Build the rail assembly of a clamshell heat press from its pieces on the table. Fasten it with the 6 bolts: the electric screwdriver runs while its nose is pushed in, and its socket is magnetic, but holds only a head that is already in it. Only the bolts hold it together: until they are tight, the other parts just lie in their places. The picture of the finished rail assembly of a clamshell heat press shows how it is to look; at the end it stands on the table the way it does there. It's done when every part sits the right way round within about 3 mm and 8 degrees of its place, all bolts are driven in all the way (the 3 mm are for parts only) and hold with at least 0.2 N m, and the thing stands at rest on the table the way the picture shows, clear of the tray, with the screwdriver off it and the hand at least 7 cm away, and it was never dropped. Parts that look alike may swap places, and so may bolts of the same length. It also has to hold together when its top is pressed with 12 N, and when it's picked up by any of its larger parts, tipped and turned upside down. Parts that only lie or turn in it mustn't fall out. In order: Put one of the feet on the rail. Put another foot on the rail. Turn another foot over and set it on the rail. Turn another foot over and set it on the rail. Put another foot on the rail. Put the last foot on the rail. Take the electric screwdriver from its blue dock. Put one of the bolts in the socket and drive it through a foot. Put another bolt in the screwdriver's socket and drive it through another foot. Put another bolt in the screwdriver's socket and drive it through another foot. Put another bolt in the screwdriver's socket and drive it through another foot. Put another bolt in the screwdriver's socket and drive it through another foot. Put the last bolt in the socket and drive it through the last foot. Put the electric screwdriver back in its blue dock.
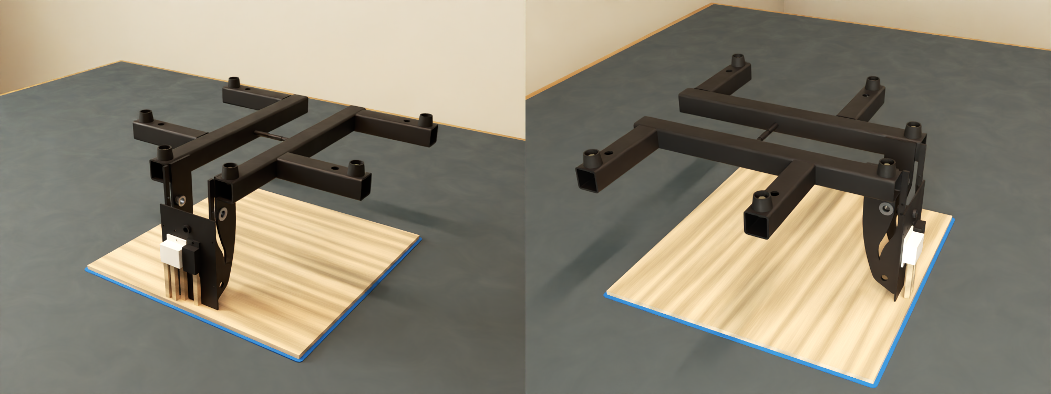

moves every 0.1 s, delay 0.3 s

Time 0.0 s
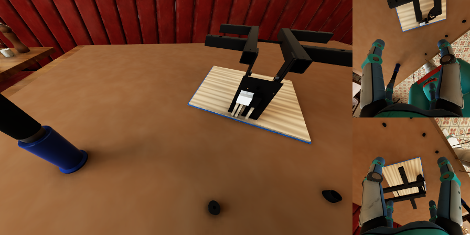C547 R584480299500600500400500494126t500427623i572500623m500572623r428500623e639454261 L510466300500600500600500506126t500573623i573500623m500427623r427500623e442436293 E496547

R500499499 L500499499
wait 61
R500496499 L500496499
R500491499 L500491499e499491499
R500484499 L500484499e499482498
R500478499 L500477498e499474497
R500473499 L500473498e499471497
R500468499e499478504 L500469499e499467497
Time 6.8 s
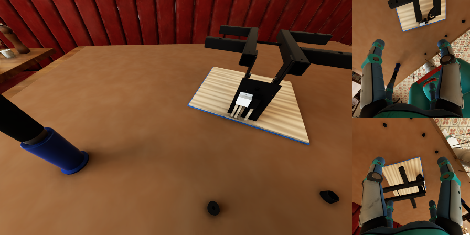C547 R584477299500600500400500494126t500427623i572500623m500572623r428500623e639451261 L510463300500600500600500506126t500573623i573500623m500427623r427500623e442433292 E496547

R500467499e499476504 L500467500e499465498
R500468499e500473502 L500467499e499466499
R500470499e500473502 L500469499e499468501
R500473499e501476502 L500474499e499471503
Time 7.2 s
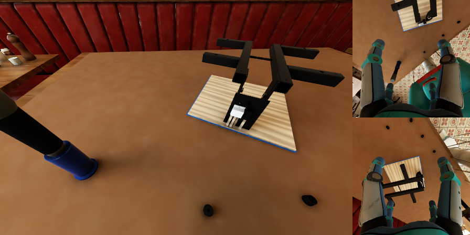C547 R582473299500600500400500493126t500427623i572500623m500572623r428500623e637450262 L509459300500600500600500507126t500573623i573500623m500427623r427500623e441427289 E496547

R500479499e501482502 L500480500e498477504
R500487500 L500487500e498484505
R500494500e501496502
hold
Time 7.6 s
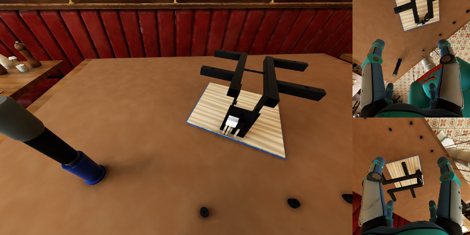C547 R584476299500600500400500494126t500427623i572500623m500572623r428500623e637453262 L510462300500600500600500505126t500573623i573500623m500427623r427500623e442429289 E496547

hold
hold
hold
hold
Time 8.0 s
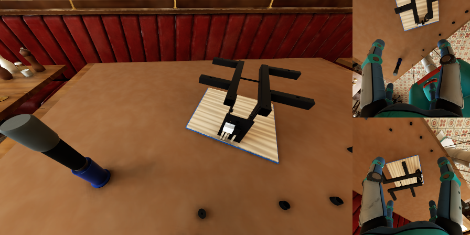C546 R585477300500600500400500492126t500427623i572500623m500572623r428500623e640454264 L512463300500600500600500508126t500573623i573500623m500427623r427500623e443428288 E496547

L500497499
hold
hold
hold
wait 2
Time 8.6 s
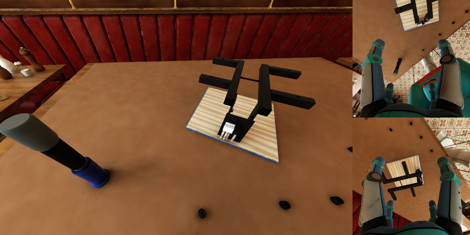C546 R585476300500600500400500492126t500427623i572500623m500572623r428500623e640454264 L512462300500600500600500507126t500573623i573500623m500427623r427500623e443428288 E496547

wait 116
E511499
E536496
E570493
E601490
E623488
E629488
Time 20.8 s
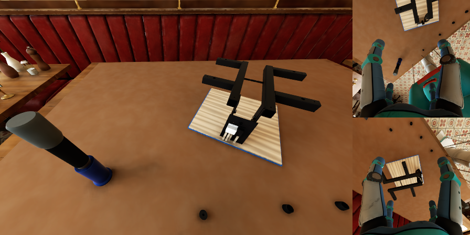C546 R587476298500600500400500495126t500427623i572500623m500572623r428500623e641454261 L514462300500600500600500505126t500573623i573500623m500427623r427500623e445428289 E501546

E619489
E594491
E559494
hold
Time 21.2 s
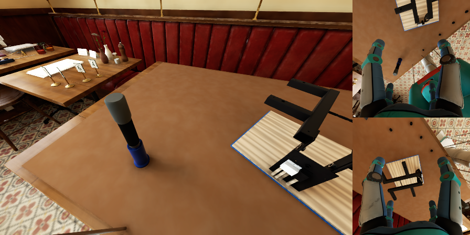C544 R606480253500600500407500538126t500427623i572500623m500572623r428500623e638458197 L540466286500600500592500462126t500573623i573500623m500427623r427500623e473432306 E531543

hold
hold
hold
hold
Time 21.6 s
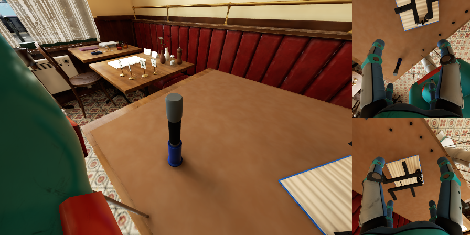C541 R607481213500600500428500569126t500427623i572500623m500572623r428500623e617458148 L558467268500600500572500431126t500573623i573500623m500427623r427500623e504433311 E546542

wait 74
E488500
E466500
E437500
E406500
E379500
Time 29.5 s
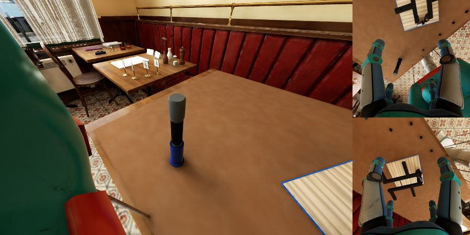C541 R607481211500600500429500571126t500427623i572500623m500572623r428500623e616458146 L559467266500600500571500429126t500573623i573500623m500427623r427500623e505433311 E545542

E358500
E344500
E339500
E341500
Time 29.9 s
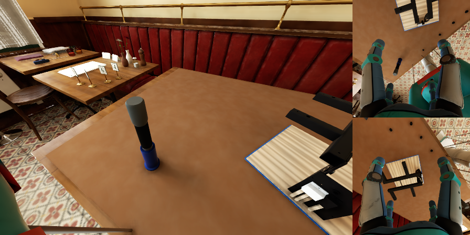C542 R608478243500600500413500549126t500427623i572500623m500572623r428500623e633456183 L547465284500600500587500451126t500573623i573500623m500427623r427500623e483430313 E521542

E352500
E371500
E397500
E428500
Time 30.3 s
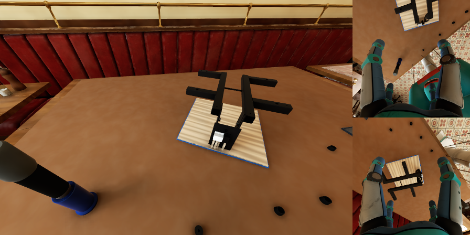C543 R580481302500600500401500484126t500427623i572500623m500572623r428500623e638459272 L507467296500600500599500516126t500573623i573500623m500427623r427500623e440433278 E481542

hold
hold
hold
hold
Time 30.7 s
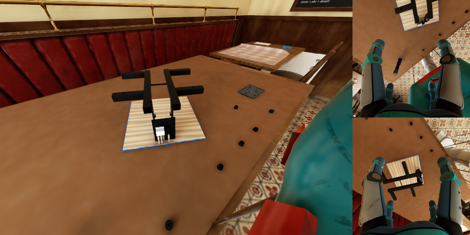C542 R527480335500600500424500436126t500427623i572500623m500572623r428500623e592458338 L467466292500600500577500564126t500573623i573500623m500427623r427500623e419432242 E456542

hold
hold
hold
hold
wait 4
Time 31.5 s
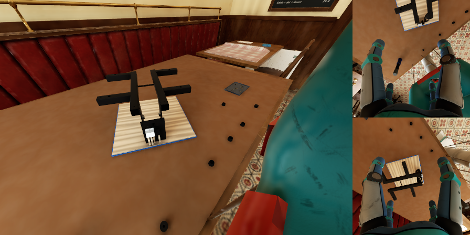C542 R518481337500600500430500429126t500427623i572500623m500572623r428500623e582458346 L462467289500600500570500571126t500573623i573500623m500427623r427500623e418433235 E454542

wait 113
Li501500500r499500500
Li506500497r494500497
Li512500494r488500494
Li515500492r485500492
Li515500491r485500491
Li511500493r489500493
hold
Li504500497r496500497
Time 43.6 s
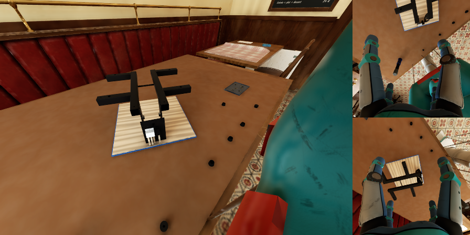C542 R518481337500600500430500429126t500427623i572500623m500572623r428500623e582458346 L462467289500600500570500571126t500573623i588500616m500427623r412500616e418433235 E454542

Li503500497r497500497
Li503500497r497500497
Ri504500498r496500498 Li503500497r497500497
Ri511500494r489500494
Ri517500490r483500490
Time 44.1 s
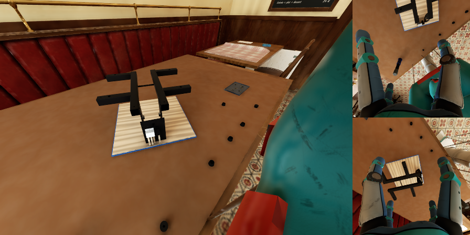C542 R518481337500600500430500429126t500427623i572500623m500572623r428500623e582458346 L462467289500600500570500571126t500573623i594500611m500427623r407500611e418433235 E454542

Ri516500491r484500491
Ri512500492r488500492
Ri508500494r492500494
Ri505500496r495500496
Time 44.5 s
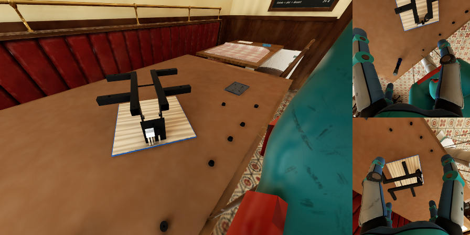C542 R518481337500600500430500429126t500427623i584500617m500572623r416500617e582458346 L462467289500600500570500571126t500573623i596500608m500427623r404500609e418433235 E454542

Ri503500497r497500497
hold
Ri503500497r497500497
R499499500500501501500i502500498r498500498
R496500501501502502500i502500498r498500498
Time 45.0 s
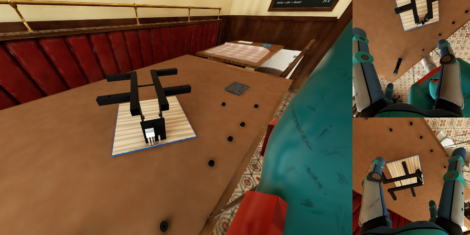C542 R518481337500600500430500429126t500427623i592500612m500572623r408500612e582458346 L462467289500600500570500571126t500573623i596500608m500427623r404500608e418433235 E454542

R493502502501504504500
R490503503502505505500i502500498r498500498
R487504506502506507500e501499499
R484505507502508508500
R482505509503509510500i504500497r496500497e502500499
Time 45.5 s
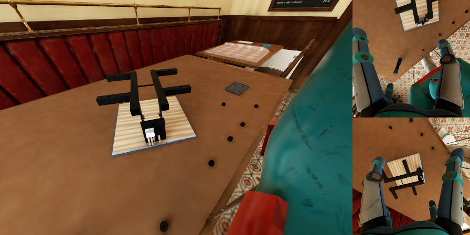C542 R515482338496600501427498432126t500427623i591500613m500572623r409500613e582459346 L462467289500600500570500571126t500573623i596500608m500427623r404500608e418433235 E454542

R479505510503510512500
R477505512504511513500e502500499
R474505514504511514500i503500497r497500497e502499499
R473504516504511516500i503500497r497500497
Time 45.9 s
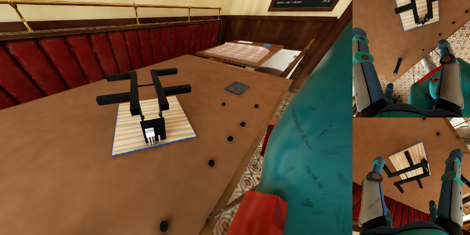C542 R507484342483598506420490441126t500427623i591500613m500572623r409500613e583459346 L462466289500600500570500571126t500573623i596500608m500427623r404500608e418432235 E454542

R472503517504510518500i503500497r497500497e504502499
R472501517505509519500i502500498r498500498e504499499
R472500517505509520500e504500499 Le499501501
R471498515504508521500e504502499
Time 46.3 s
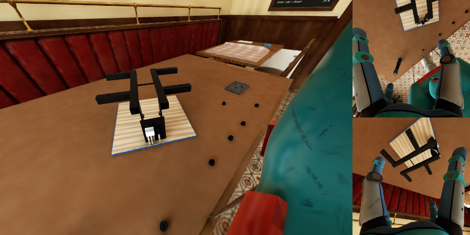C542 R493485347464592516416475453126t500427623i593500612m500572623r407500612e581458345 L461465287500600500569500572126t500573623i596500608m500427623r404500608e418431232 E454542

R472496514504505522500i502500498r498500498e504503499
R473493512504503523500i502500498r498500498e505502498
R475493507503500523500i502500498r498500498e505502498
R477491502503497523500e504503499
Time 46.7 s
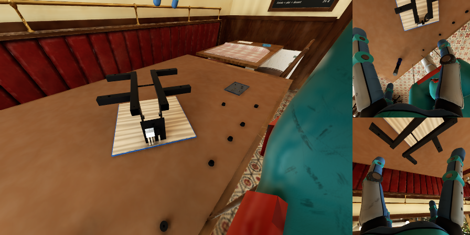C542 R482487357441576528421452462126t500427623i592500613m500572623r408500613e584461346 L462467289500600500570500571126t500573623i596500608m500427623r404500608e418433235 E454542

R479489497503494523500i504500497r496500497e504501499 Le499497500
R481490489504490521500e504502498
R484487483507485520500e503503499 Le501503500
R487481478511481519500i503500497r497500497e504500499
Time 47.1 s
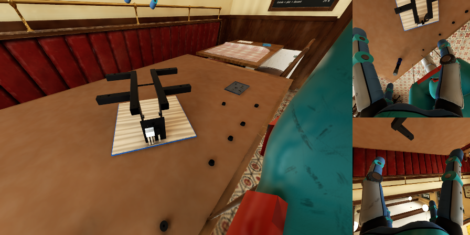C542 R470483360419550530442430458126t500427623i590500614m500572623r410500614e586461345 L462466289500600500570500571126t500573623i596500608m500427623r404500608e418432235 E454542

R492480470517477517500i503500497r497500497
R496481464525474515500
R500480462533472514500i502500498r498500498
R505482462540472513500e500495499
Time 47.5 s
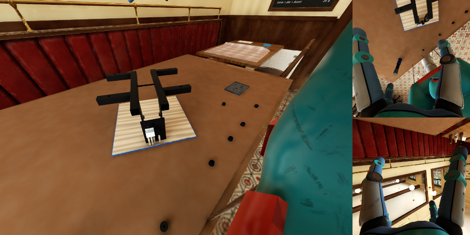C542 R463477351403522512476425438126t500427623i593500611m500572623r407500611e587462345 L462466289500600500570500571126t500573623i596500608m500427623r404500608e418433235 E454542

R509486463544473512500 L501498499
R512493465549474511500i502500498r498500498
R513499471551475512500i502500498r498500498
R514507477550476510500i502500498r498500498e498498501
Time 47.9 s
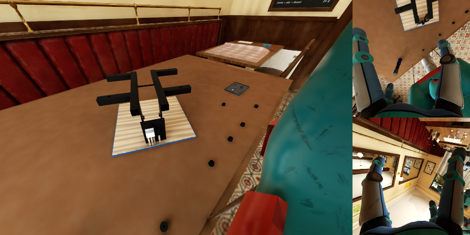C542 R463470335403505478519466408126t500427623i592500612m500572623r408500612e588461344 L462467289500600500570500571126t500573623i596500608m500427623r404500608e419434235 E454542

R516512483549477509500
R517518490548477507500
R518521495546477504500
R519523500544477501500e497497501
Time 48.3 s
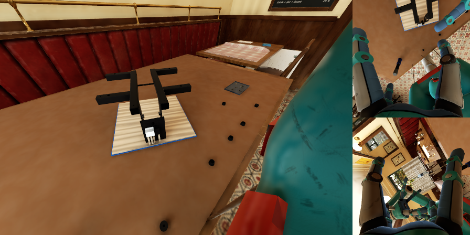C542 R468470320416519450554540426126t500427623i591500613m500572623r409500613e585457344 L461465287500600500569500572126t500573623i596500608m500427623r404500608e418432232 E454542

R521525504541476498500
R522525507537477494500
R523523508534478490500
R523519507529481487500e491498504
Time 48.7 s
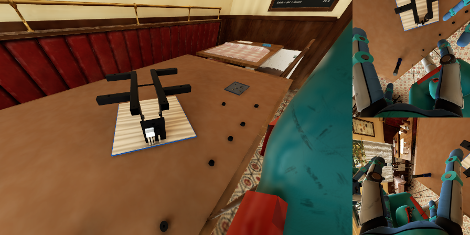C542 R478482321432552448566574489126t500427623i590500614m500572623r410500614e586457345 L462466289500600500570500571126t500573623i596500608m500427623r404500608e418433235 E454542

R522515507524484486500
R522512507520487486500
R520507505517489486500
R518504504515492486500
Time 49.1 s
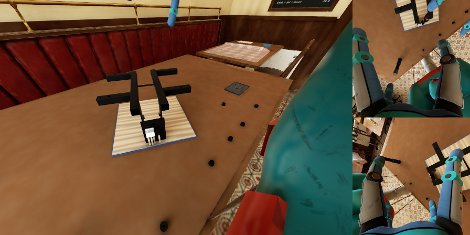C542 R488493325458583462571556543126t500427623i590500614m500572623r410500614e582455346 L462467289500600500570500571126t500573623i596500608m500427623r404500608e418433235 E454542

R516502504514494487500
R515500504512496489500
R513498503510497490500
R511497503509497492500e492501502
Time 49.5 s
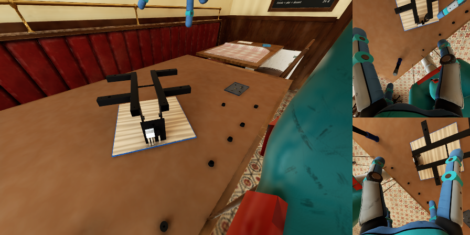C542 R497498328481596480572527564126t500427623i590500614m500572623r410500614e578454347 L462467289500600500570500571126t500573623i596500608m500427623r404500608e418433235 E454542

R508497503507498494500
R506497502505499495500
R505497502504499496500
R503498501503499498500
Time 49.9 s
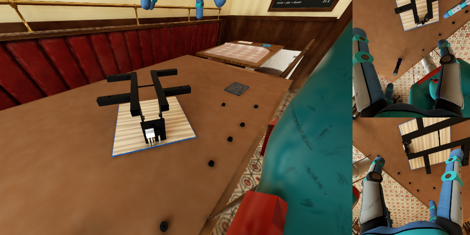C542 R502498330495600495571507570126t500427623i590500614m500572623r410500614e575454348 L462467289500600500570500571126t500573623i596500608m500427623r404500608e418434235 E454542

R502498500
hold
hold
hold
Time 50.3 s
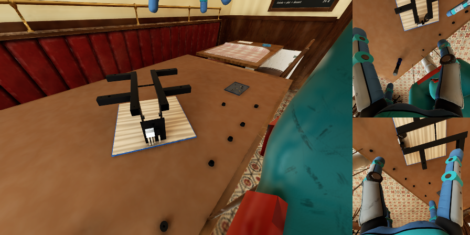C542 R504497331500600500570500571126t500427623i590500614m500572623r410500614e574453348 L462467289500600500570500571126t500573623i596500608m500427623r404500608e418433235 E454542

hold
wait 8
E515494
E542485
E569475
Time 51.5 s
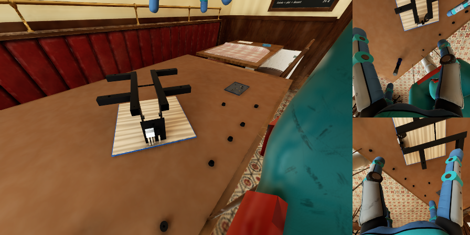C542 R504497331500600500570500571126t500427623i590500614m500572623r410500614e574453348 L462467289500600500570500571126t500573623i596500608m500427623r404500608e418433235 E454542

E580471
E569475
hold
hold
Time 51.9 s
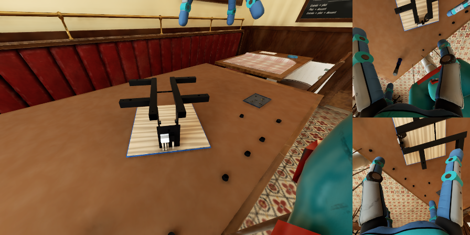C539 R517498329500600500579500561126t500427623i590500614m500572623r410500614e589453336 L470467292500600500579500561126t500573623i596500608m500427623r404500608e419434245 E467537

hold
hold
hold
hold
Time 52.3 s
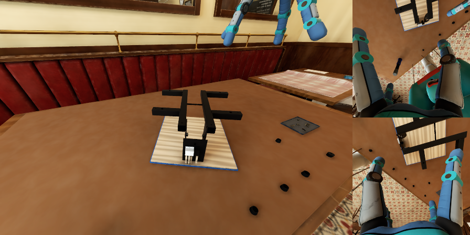C534 R541503325500600500591500542126t500427623i590500614m500572623r410500614e612458316 L487472300500600500591500542126t500573623i596500608m500427623r404500608e427438266 E476534

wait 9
R501499499
R505500499
R512503498
R522512497
R531521497t500504500i506500495m500496500r494500495
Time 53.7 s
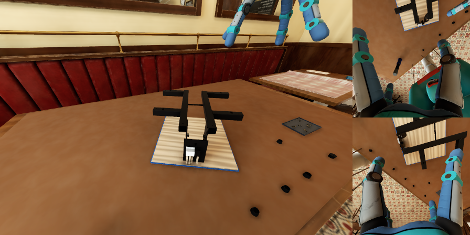C534 R542503325500600500591500541126t500427623i590500614m500572623r410500614e614458315 L487472301500600500591500541126t500573623i596500608m500427623r404500608e427439266 E476534

R537527497t500512500m500488500
R539530497t500512500
R539533496t500510500m500489500
R539534494t500507500m500490500
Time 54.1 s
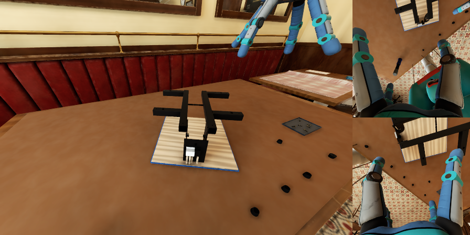C534 R553510324500600500591500541126t500430623i592500612m500570624r408500612e625457305 L487472301500600500591500541126t500573623i596500608m500427623r404500608e427439266 E476534

R538534494t500505500m500489500
R538534495t500505500m500489500
R539535496t500506500m500489500
R539535496t500507500m500489500
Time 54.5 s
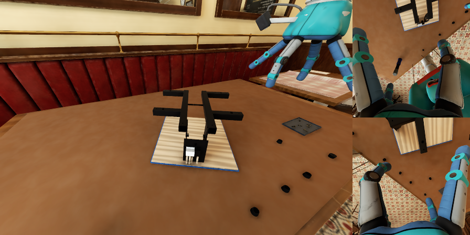C534 R569525322500600500591500541100t500443624i596500609m500556624r404500609e634453291 L487472301500600500591500541126t500573623i596500608m500427623r404500608e427439266 E476534

R537533495t500508500m500489500
R534531493t500508500m500488500
R527529490t500508500m500488500
R520529487t500507500m500487500
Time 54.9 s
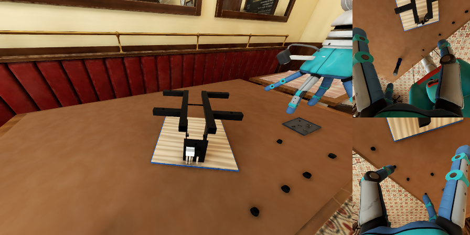C534 R586542321500600499591500541080t500450624i596500609m500543624r404500609e636449284 L487472301500600500591500541126t500573623i596500608m500427623r404500608e427439266 E476534

R516534482500500499500t500512499m500494499
R516540478t500512499m500494499
R516542479t500513500m500496500
R514540481t500502499m500493498
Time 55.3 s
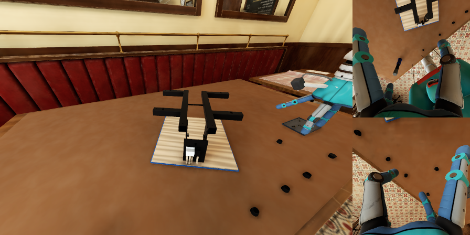C534 R597556316500600500591500542057t500460624i596500609m500530624r404500609e637452284 L487472301500600500591500541126t500573623i596500608m500427623r404500608e427439266 E476534

R510534486t500512496i498500501m500478491r502500501
R507527491t500522489i496500504m500467480r504500504
R504518495t500523489i495500504m500470481r505500504
R501510498t500495504i502500498m500516507r498500498
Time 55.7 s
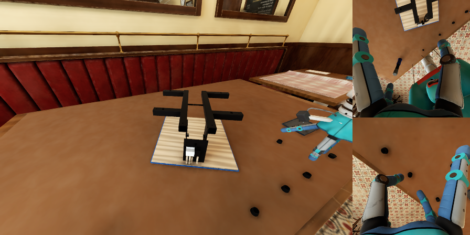C534 R603574308500600499591500541039t500471623i596500609m500524622r404500609e638461287 L487472301500600500591500541126t500573623i596500608m500427623r404500608e427439266 E476534

R500503500
R500500500
hold
Rt500499500
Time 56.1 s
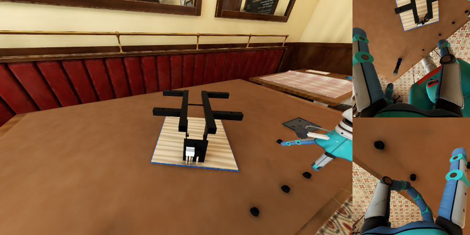C534 R605582306500600499591500541008t500484619i593500611m500506615r407500611e638466288 L487472301500600500591500541126t500573623i596500608m500427623r404500608e427439266 E476534

hold
Rt500499500
hold
hold
